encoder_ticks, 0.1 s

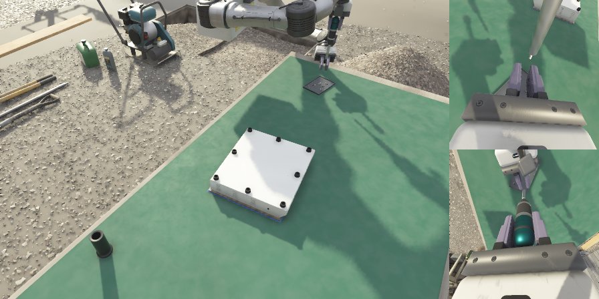R joints 97 9 -84 90 97 -97 -21, 488 52 316, 0 0 -100, 97 23 0, 31. L joints 27 36 -43 108 88 -43 136, 486 65 113, 24 -91 -34, -97 -26 0, 14. Torso joints 297. Base. Camera 667 -1350 878, -32 63 -70, 89 45 -1
3153,2151,1093,3073,3150,943,1807,31,2359,2461,1562,3280,3046,1558,3593,14,297,0,0,2048

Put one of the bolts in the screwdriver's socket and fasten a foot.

3156,2173,1098,3087,3155,936,1824,0,2352,2477,1571,3286,3063,1554,3577,14,297,0,0,2048
